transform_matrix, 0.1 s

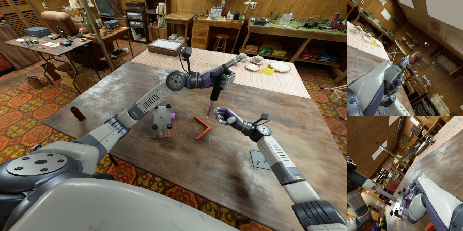R 568 -15 181, -45 89 6, 89 45 -2, 6, tips 18 32 106, 18 63 108, 6 43 73, -10 41 65, -21 39 59. L 533 -49 410, -26 -96 -4, -96 26 -4, 0, tips 65 -95 79, 22 -35 62, 5 -32 64, -11 -30 63, -28 -41 73. Base. Head 22 49. Camera 122 28 649, 60 24 -76, 37 -93 0
right matrix: 0.043 0.894 -0.445 0.568 -0.040 0.447 0.894 -0.015 0.998 -0.021 0.055 0.181; gripper: 0.006; thumb: 0.018 0.032 0.106; index: 0.018 0.063 0.108; middle: 0.006 0.043 0.073; ring: -0.010 0.041 0.065; little: -0.021 0.039 0.059
left matrix: -0.050 -0.964 -0.260 0.533 -0.024 0.261 -0.965 -0.049 0.998 -0.042 -0.036 0.410; gripper: 0.000; thumb: 0.065 -0.095 0.079; index: 0.022 -0.035 0.062; middle: 0.005 -0.032 0.064; ring: -0.011 -0.030 0.063; little: -0.028 -0.041 0.073
base: 0.000 0.000 0.000
head: 0.384 0.862

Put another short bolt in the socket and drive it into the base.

right matrix: -0.054 0.852 -0.520 0.573 0.072 0.523 0.849 0.000 0.996 0.008 -0.090 0.181; middle: 0.006 0.043 0.074; ring: -0.010 0.041 0.066
left matrix: -0.052 -0.964 -0.261 0.536 -0.030 0.263 -0.964 -0.014 0.998 -0.042 -0.042 0.406; thumb: 0.064 -0.096 0.080; index: 0.022 -0.039 0.059; middle: 0.005 -0.036 0.058; ring: -0.012 -0.034 0.058; little: -0.028 -0.041 0.072
head: 0.382 0.862
